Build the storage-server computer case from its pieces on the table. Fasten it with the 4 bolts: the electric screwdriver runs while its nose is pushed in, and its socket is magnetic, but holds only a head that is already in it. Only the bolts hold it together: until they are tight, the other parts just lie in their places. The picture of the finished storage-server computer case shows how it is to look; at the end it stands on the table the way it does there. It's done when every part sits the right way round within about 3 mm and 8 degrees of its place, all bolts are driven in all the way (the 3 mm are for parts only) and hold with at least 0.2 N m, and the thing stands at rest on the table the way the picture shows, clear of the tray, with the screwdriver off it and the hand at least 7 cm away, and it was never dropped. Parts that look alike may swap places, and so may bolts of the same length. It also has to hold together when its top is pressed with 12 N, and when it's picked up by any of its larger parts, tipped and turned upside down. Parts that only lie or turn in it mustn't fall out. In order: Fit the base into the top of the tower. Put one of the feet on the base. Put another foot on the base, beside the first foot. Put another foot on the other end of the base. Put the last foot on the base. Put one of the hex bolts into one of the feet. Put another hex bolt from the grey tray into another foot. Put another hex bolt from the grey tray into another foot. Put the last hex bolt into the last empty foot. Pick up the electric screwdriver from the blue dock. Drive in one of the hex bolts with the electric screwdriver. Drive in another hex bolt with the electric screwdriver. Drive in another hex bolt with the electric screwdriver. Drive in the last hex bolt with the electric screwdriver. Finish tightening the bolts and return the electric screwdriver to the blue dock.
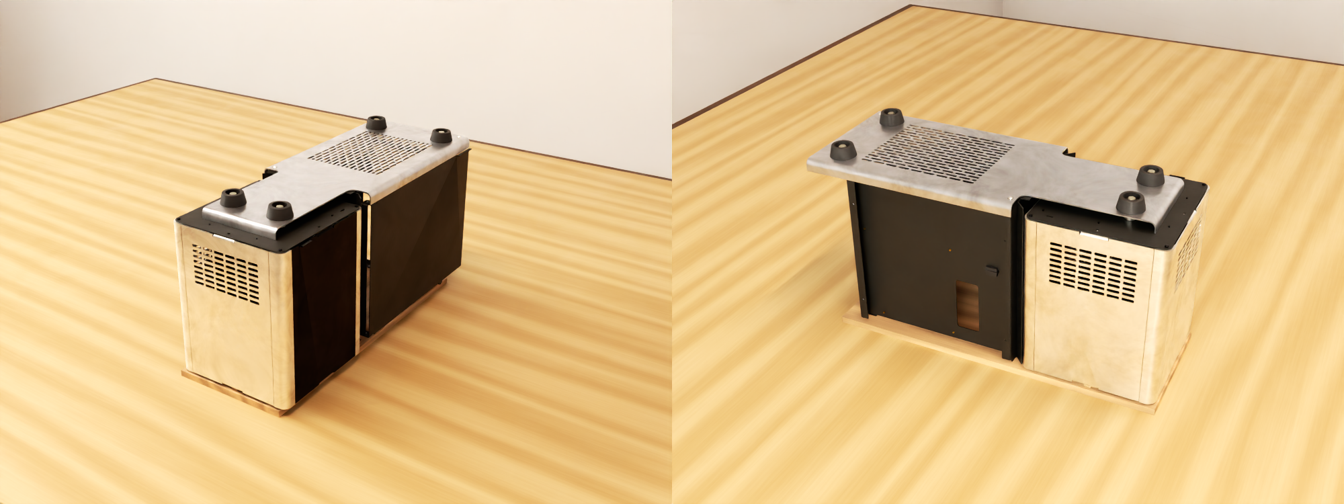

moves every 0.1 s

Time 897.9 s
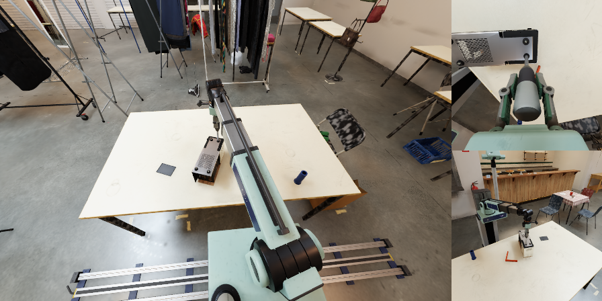C551 R488650424502600501524499597034e495598401

hold
hold
hold
R500503500
R500502500
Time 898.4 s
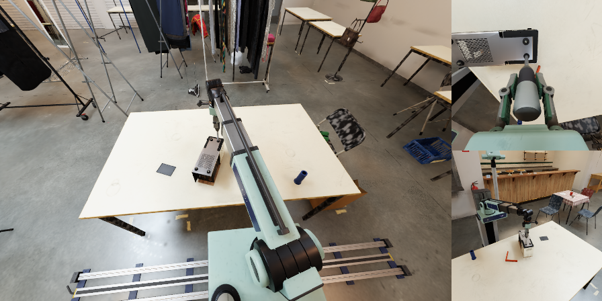C551 R488650424502600501524499597034e495598401

R499499500
R499496500
R499492500
R500490500
R500487500
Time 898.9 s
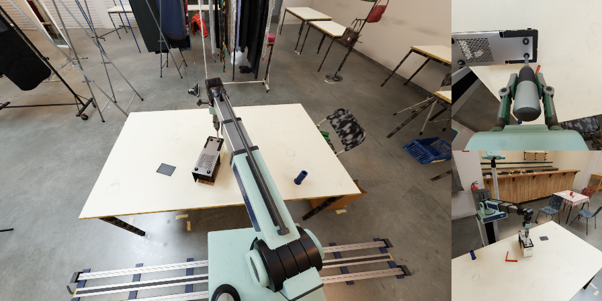C551 R488649424502600500524499597034e495596401

R500486500
R492488503
R483488505
R474490507
R469494507500500501500
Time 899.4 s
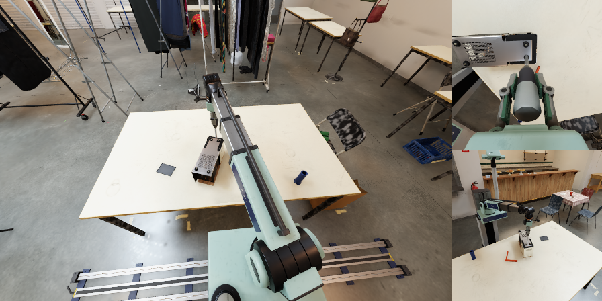C551 R484644425502600500524499597034e491592402

R473501506
R482508504
R490509502500500501500
R496508501
hold
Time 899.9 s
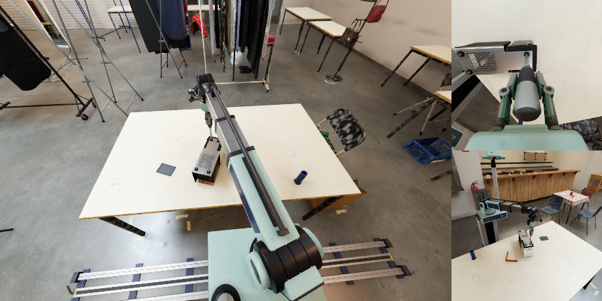C551 R477646427501600500524500597034e486594404

hold
hold
hold
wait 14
R499501500
R499502500500500499500
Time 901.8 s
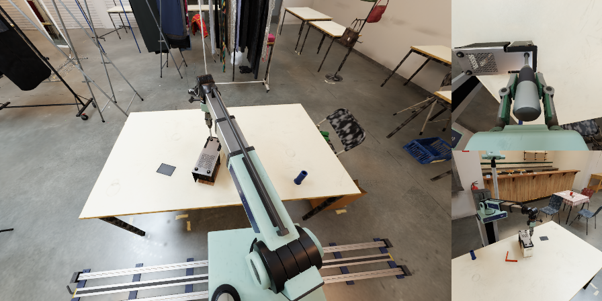C551 R477647427500600500524500597034e486594404

hold
hold
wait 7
R500500500
R500502500
R500504500
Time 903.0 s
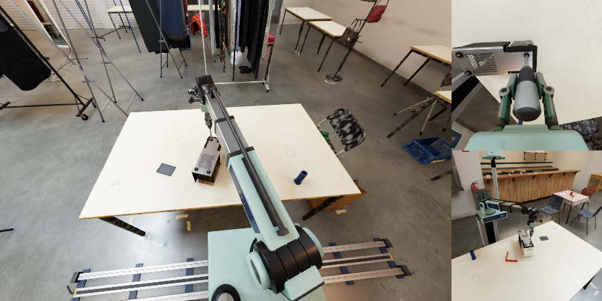C551 R477648427501600500524499597034e485595404

R500505500
R500505500
R500505499
R500505500
hold
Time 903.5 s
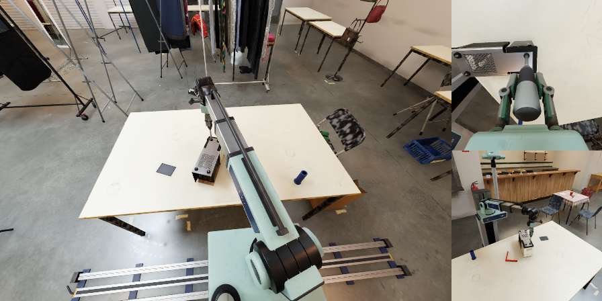C551 R476649427501600501524499597034e485597404

R500503500
hold
hold
R500503500
hold
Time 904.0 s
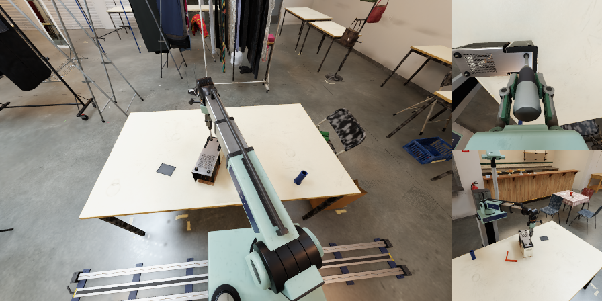C551 R476650427501600501524499597034e485597404

hold
hold
R500503500
hold
hold
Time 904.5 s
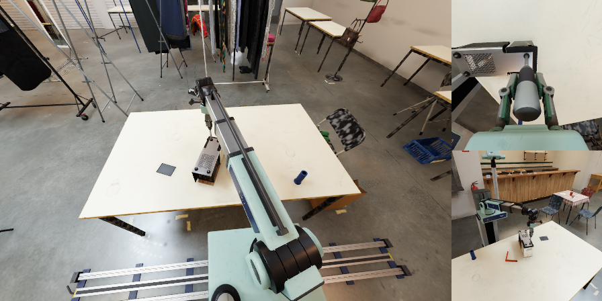C551 R476650427501600500524499597034e485597405

R500503500
hold
R500504500
hold
hold
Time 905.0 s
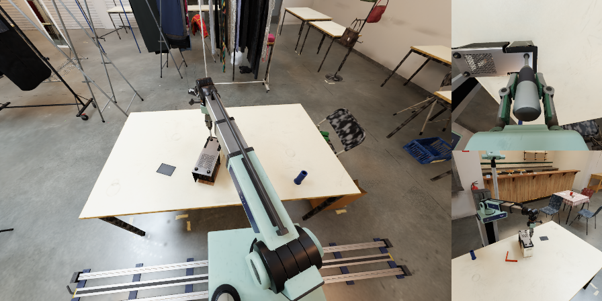C551 R476650427501600501524499597034e485597405

hold
hold
hold
hold
hold
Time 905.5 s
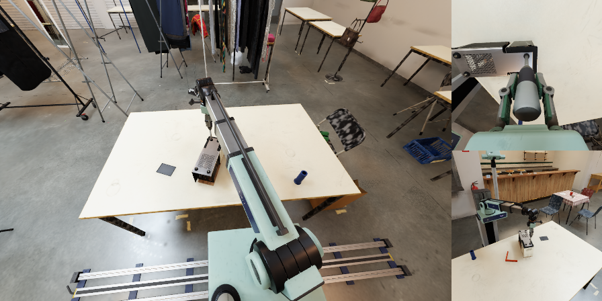C551 R476650427501600501524499597034e485597404

hold
hold
hold
hold
hold
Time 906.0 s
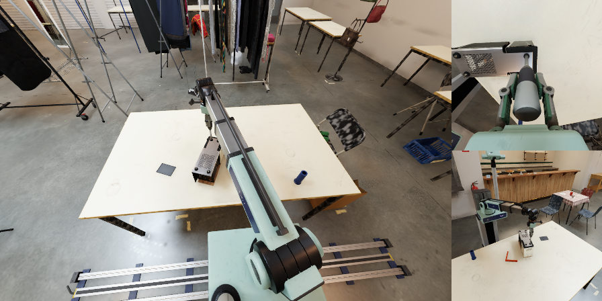C551 R476650427501600501524499597034e485597404

hold
hold
hold
hold
hold
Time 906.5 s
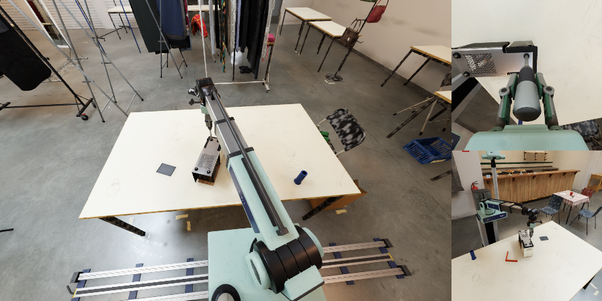C551 R476650427501600501524499597034e485597404

hold
hold
hold
hold
hold
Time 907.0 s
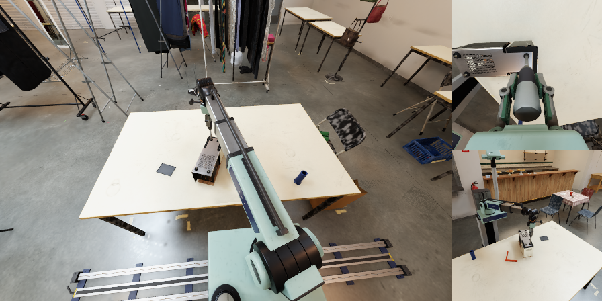C551 R476650427501600501524499597034e485597404

hold
hold
hold
hold
hold
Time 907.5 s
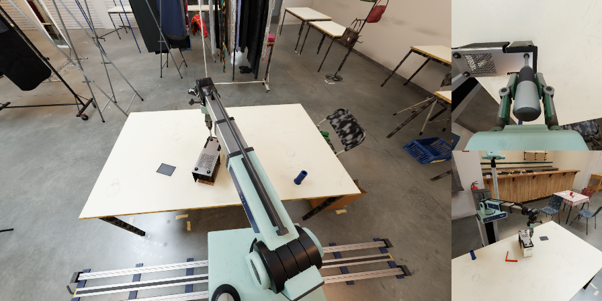C551 R476650427501600501524499597034e485597404

hold
hold
hold
hold
hold
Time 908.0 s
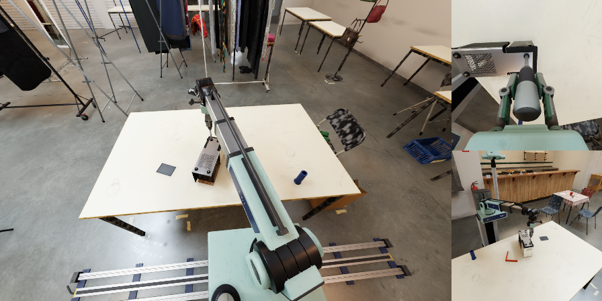C551 R476650427501600501524499597034e485597404

hold
hold
hold
hold
hold
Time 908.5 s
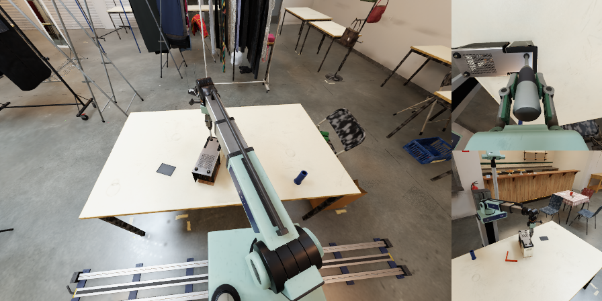C551 R476650427501600501524499597034e485597404

hold
hold
hold
hold
hold
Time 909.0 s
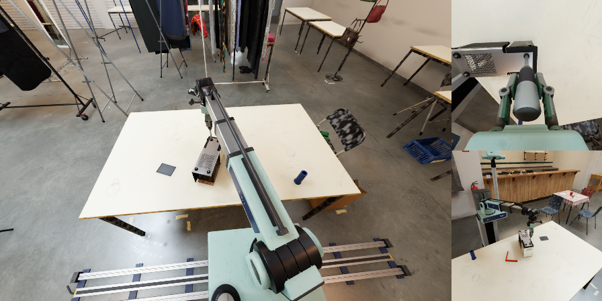C551 R476650427501600501524499597034e485597404

hold
hold
hold
hold
hold
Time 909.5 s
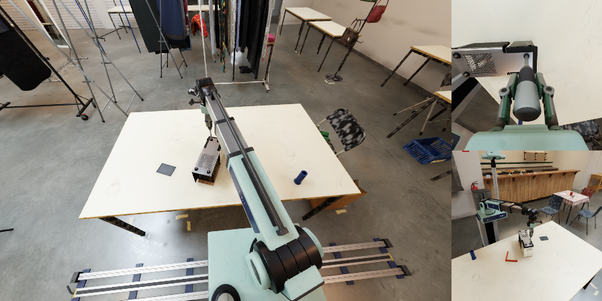C551 R476650427501600501524499597034e485597404

hold
hold
hold
hold
hold
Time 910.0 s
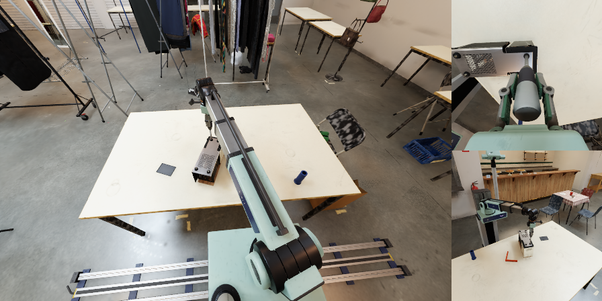C551 R476650427501600501524499597034e485597404

hold
hold
hold
hold
hold
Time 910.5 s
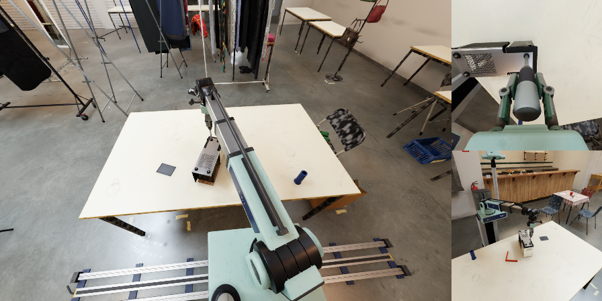C551 R476650427501600501524499597034e485597404

hold
hold
hold
hold
hold
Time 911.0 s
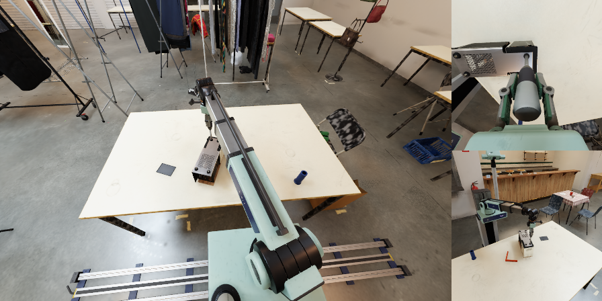C551 R476650427501600501524499597034e485597404

hold
R500502500
R500500500
R500497500
R500494500
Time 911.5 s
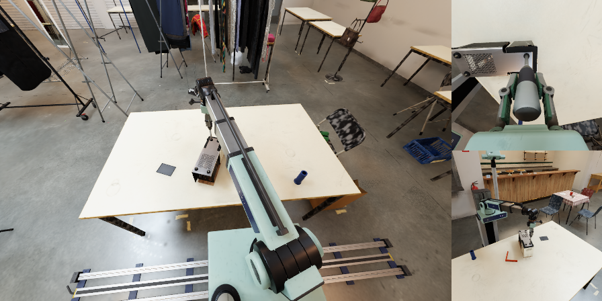C551 R477650427501600501524499597034e485597404

R500491500
R500488500
R500485500
R499484498
R497479492
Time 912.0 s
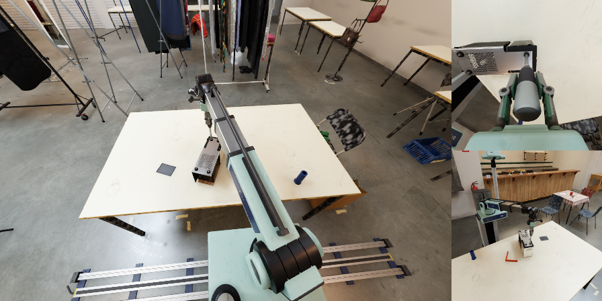C551 R476646427501600500524499597034e485593404

R494474481
R491476466
R488483454
R485490446
R483493443
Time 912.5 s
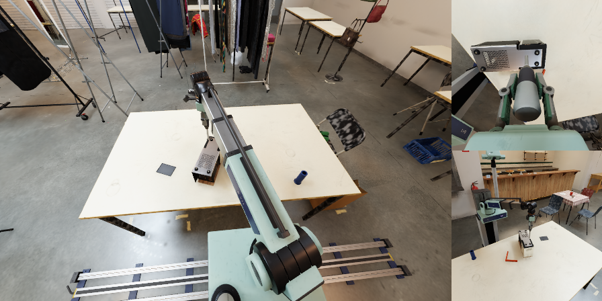C551 R473638414501600501524499597034e482587392

R482494442
R482495442
R483495441
R484495441
R484496441
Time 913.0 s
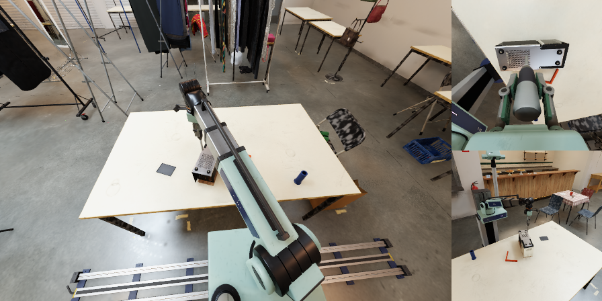C551 R466636391501600501524499597034e478586370

R484498443499500501500
R485501447
R487506455
R490512467
R494515478
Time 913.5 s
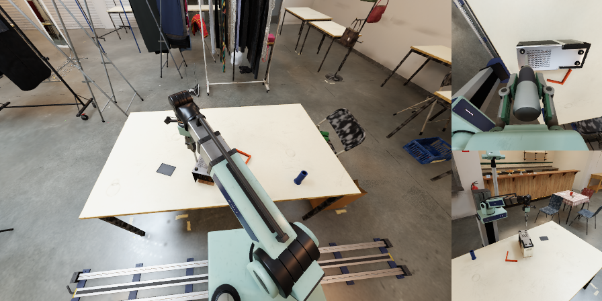C551 R461638371501600500524500597034e475588352

R497513488
hold
R500503498
hold
hold
